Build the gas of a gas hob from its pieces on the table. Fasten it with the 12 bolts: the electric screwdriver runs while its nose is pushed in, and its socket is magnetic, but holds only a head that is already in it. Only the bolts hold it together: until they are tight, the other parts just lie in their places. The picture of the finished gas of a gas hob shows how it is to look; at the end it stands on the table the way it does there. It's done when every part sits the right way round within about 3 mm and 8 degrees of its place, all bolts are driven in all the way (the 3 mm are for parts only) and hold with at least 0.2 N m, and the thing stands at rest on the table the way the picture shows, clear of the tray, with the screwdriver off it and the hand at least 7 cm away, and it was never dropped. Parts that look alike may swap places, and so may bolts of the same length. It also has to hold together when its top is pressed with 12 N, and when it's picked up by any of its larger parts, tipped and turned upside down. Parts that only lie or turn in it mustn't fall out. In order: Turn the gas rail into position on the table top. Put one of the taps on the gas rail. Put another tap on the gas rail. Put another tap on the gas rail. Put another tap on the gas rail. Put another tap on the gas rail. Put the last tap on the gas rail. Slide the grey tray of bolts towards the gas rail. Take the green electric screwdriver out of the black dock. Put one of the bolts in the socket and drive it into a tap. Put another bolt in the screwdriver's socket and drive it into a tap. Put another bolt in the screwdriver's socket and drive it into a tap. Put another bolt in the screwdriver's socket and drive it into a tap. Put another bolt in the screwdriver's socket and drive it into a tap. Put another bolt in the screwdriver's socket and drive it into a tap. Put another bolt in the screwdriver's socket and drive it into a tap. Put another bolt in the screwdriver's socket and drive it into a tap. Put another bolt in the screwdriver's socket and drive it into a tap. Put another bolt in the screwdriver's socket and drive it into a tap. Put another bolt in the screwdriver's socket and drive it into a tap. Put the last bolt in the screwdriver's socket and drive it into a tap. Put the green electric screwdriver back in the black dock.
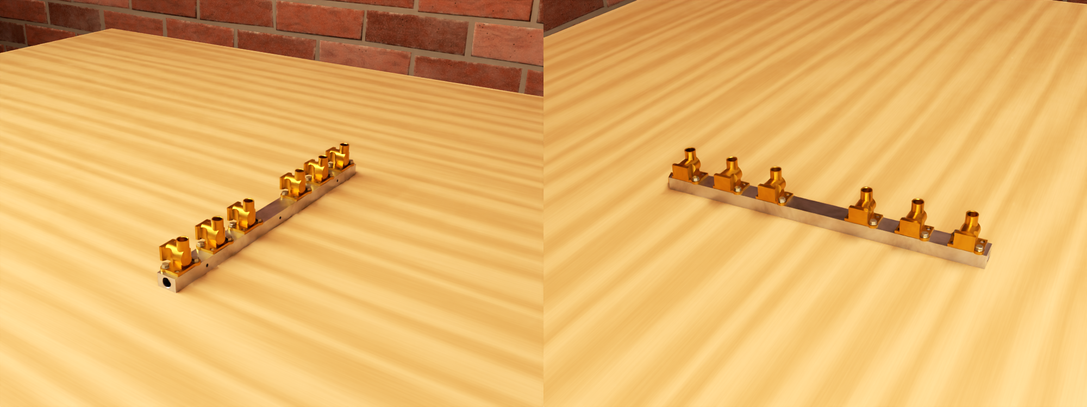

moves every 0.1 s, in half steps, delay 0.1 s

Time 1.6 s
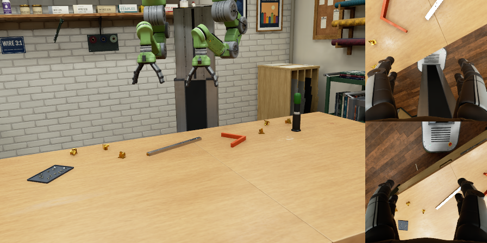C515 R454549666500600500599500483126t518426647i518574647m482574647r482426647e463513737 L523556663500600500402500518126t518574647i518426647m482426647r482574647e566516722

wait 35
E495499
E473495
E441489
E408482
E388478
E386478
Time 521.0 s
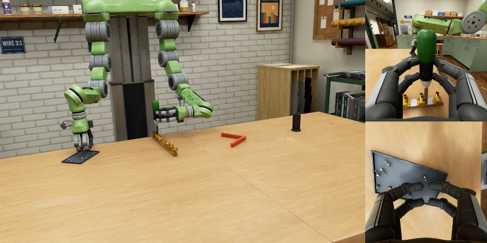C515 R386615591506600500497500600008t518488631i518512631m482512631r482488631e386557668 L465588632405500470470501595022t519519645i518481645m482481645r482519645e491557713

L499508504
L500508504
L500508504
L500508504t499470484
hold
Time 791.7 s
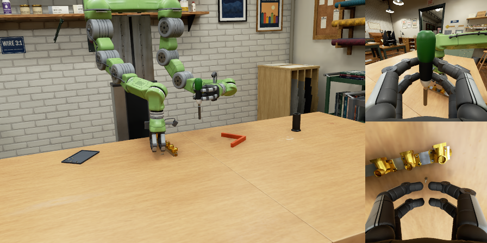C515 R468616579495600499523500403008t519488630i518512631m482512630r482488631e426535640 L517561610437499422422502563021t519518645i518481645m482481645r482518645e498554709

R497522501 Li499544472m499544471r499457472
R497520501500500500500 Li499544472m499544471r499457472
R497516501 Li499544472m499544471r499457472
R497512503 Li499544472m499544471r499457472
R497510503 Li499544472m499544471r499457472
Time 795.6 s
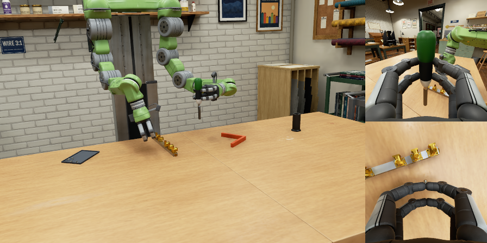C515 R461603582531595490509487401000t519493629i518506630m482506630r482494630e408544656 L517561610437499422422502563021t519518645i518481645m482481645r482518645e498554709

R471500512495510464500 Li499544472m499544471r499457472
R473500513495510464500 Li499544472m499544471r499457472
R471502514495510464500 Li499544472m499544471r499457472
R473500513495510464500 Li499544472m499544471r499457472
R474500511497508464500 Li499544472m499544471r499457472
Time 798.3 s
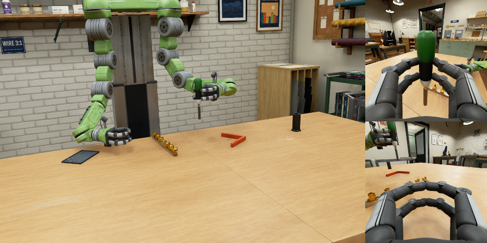C515 R437602592595500468468500405000t519493629i518506630m482506630r482494630e390559675 L517561610437499422422502563021t519518645i518481645m482481645r482518645e498554709

L450498478
L436500473500502500500
L425500471
L421500471
L420500475
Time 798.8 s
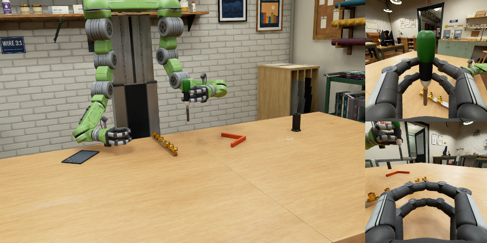C515 R437602592595500468468500405000t519493629i518506630m482506630r482494630e390559675 L499561602436499423423501564021t519518645i518481645m482481645r482518645e492555711

L420498479
L421498476500502500500
L424500470
L424500468
L424500468
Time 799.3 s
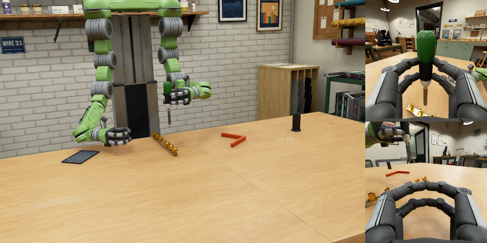C515 R437602592595500468468500405000t519493629i518506630m482506630r482494630e390559675 L481562595436499423423501564021t519518645i518481645m482481645r482518645e489555713

L422498469500502500500
L424496470
L434498476
L449500482
L464500488498502499500
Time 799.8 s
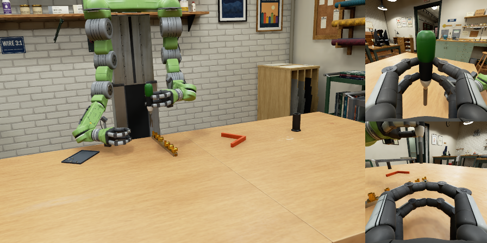C515 R437602592595500468468500405000t519493629i518506630m482506630r482494630e390559675 L462562587435499424424501565021t519518645i518481645m482481645r482518645e487556710

L476498491
L488496497500500500500
L497496501
hold
L499496502
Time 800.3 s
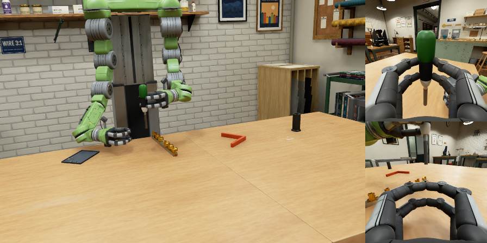C515 R437602592595500468468500405000t519493629i518506630m482506630r482494630e390559675 L458562585435499424424501565021t519518645i518481645m482481645r482518645e486556709

hold
hold
Lt499471485
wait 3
R502494501
R506482502
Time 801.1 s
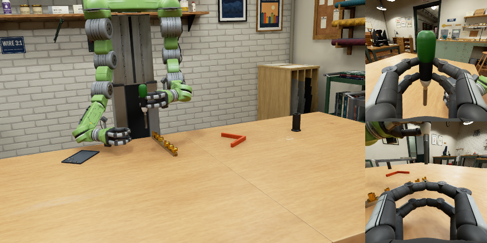C515 R437602592595500468468500405000t519493629i518506630m482506630r482494630e390559675 L458562585435499424424501565021t518518645i518481645m482481645r482518645e486555709

R516482498
R539500489
R557516481
R562520479
R557514479i500493495
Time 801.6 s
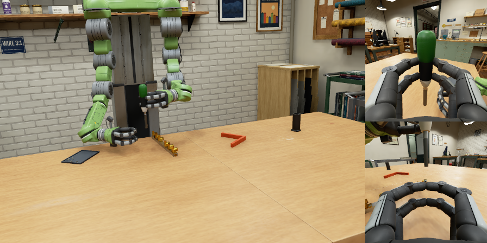C515 R448602588595499469469500405000t519493629i518506630m482506630r482494630e392559672 L458562585435499424424501565021t518518645i518481645m482481645r482518645e486555709

R550502483
R539494487
R530490490
R519494495
hold
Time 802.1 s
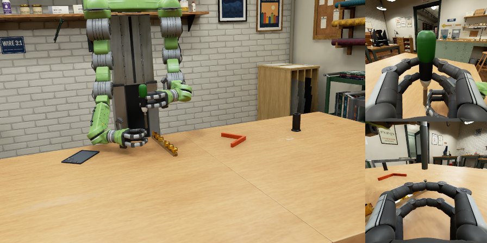C515 R457602585595500469469500405000t519493629i518506630m482506630r482494630e393559668 L458562585435499424424501565021t518518645i518481645m482481645r482518645e486555709

Lr499457473
R499498502 Li499544472r499457473
Li499544472r499457473
Li499544472r499457473
Lt500470485i499544472r499457473
Li499544472r499457473
Li499544472m499544471r499457473
Li499544472m499544471r499457473
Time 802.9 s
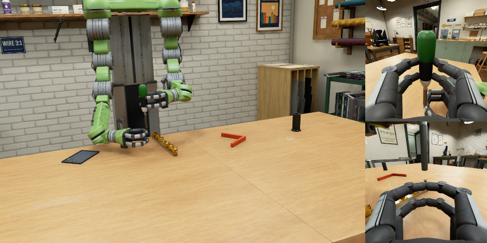C515 R458602584595500468468500405000t519493629i518506630m482506630r482494630e394559668 L458562585435499424424501565021t518518645i518481645m482481645r482518645e486555709

Li499543472m499544471r499457473
Li499543472m499544471r499457473
R502490501 Li499543472m499544471r499457473
R502484501 Li499543472m499544471r499457473
R501480503 Li499543472m499544471r499457473
R501482503 Li499543472m499544471r499457473
R502484501 Li499543472m499544471r499457473
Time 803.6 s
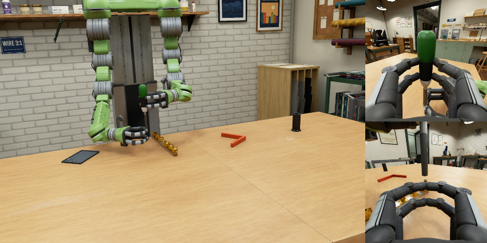C515 R458598584595500468468500405000t519493629i518506630m482506630r482494630e393559670 L458562585435499424424501565021t518518645i518481645m482481645r482518645e486556709

R502488501 Li499543472m499544471r499457473
R501490503 Li499543472m499544471r499457473
R501490503 Li499543472m499544471r499457473
R502492501 Li499543472m499544471r499457473
R502494501 Lt500470484i499543472m499544471r499457472
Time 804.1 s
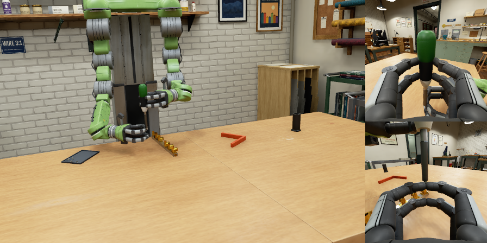C515 R459597584595500469469500405000t519493629i518506630m482506630r482494630e393558671 L458561585435499424424501565021t519518645i518481645m482481645r482518645e486555709

Li499543472m499544471r499457473
R499496504 Li499543472m499544471r499457473
Li499543472m499544471r499457473
R497496503 Li499544472m499544471r499457473
R498496499 Li499544472m499544471r499457472
R501496498 Li499544472m499544471r499456472
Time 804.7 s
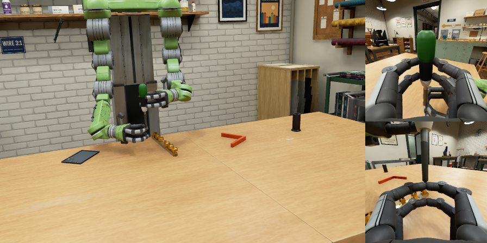C515 R458597584595500469469500405000t519493629i518506630m482506630r482494630e393558671 L458561585435499424424501565021t519518645i518481645m482481645r482519645e486555709

Li499543472m499544471r499457472
R503496503 Li499543472m499544471r499457472
Li499543472m499544471r499457472
R499494504 Li499543472m499544471r499457472
Li499543472m499544471r499457472
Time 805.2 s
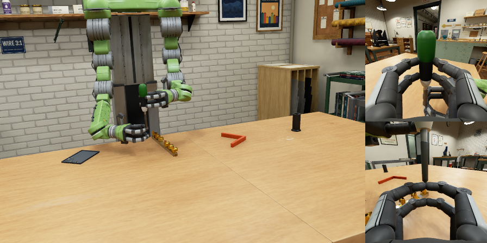C515 R459596584595500468468500405000t519493629i518506630m482506630r482494630e393558671 L458561585435499424424501565021t519518645i518481645m482481645r482519645e486555709

Li499544472m499544471r499457472
Li499544472m499544471r499457472
Li499544472m499544471r499457472
Li499544472m499544471r499457472
Li499544472m499544471r499457472
Li499544472m499544471r499457472
Li499544472m499544471r499457472
Ri500491494m500491494r500510494 Li499544472m499544471r499457472
R499494502t500510494i500483488m500483488r500518488 Li499544472m499544471r499457472
R501490503t500516487i500475478m500474478r500526478 Li499544472m499544471r499457472
R501488503t500518486i500473476m500472476r500528476 Li499544472m499544471r499457472
R501488503t500518486i500472475 Li499544472m499544471r499457472
